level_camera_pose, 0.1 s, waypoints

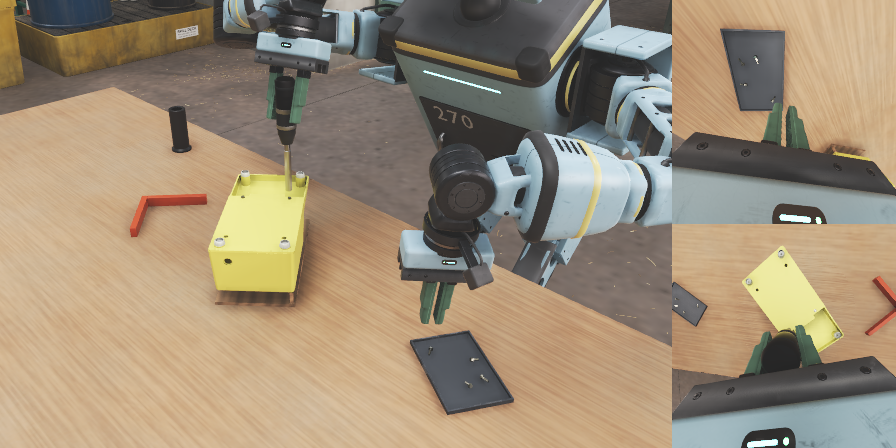R -84 386 1010, -16 94 -31, -89 0 46, 32. L 131 554 706, -8 99 8, -100 -8 -4, 8. Base. Camera 656, 0 51 86, 100 0 0
R479597503484594469411500546032 L533639426492599508400492496008 B500500500

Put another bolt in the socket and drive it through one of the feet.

R479597503484594469411500546000 L539645423496600504405497469008
